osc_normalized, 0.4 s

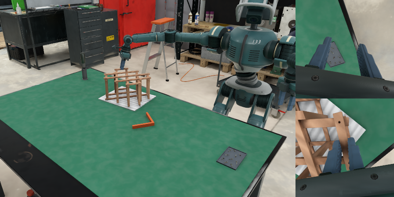R 393 -767 180, 20 -14 -97, -55 -83 1, 13. L 438 340 273, 0 0 -100, 55 83 0, 46. Base. Camera 1643 535 821, -69 -58 -44, -65 76 1

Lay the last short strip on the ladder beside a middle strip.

[-0.001, 0.000, -0.012, 0.000, 0.000, 0.000, 1.00, 0.000, 0.000, 0.000, 0.000, 0.000, 0.000, 0.16, 0.000, 0.000, 0.000]
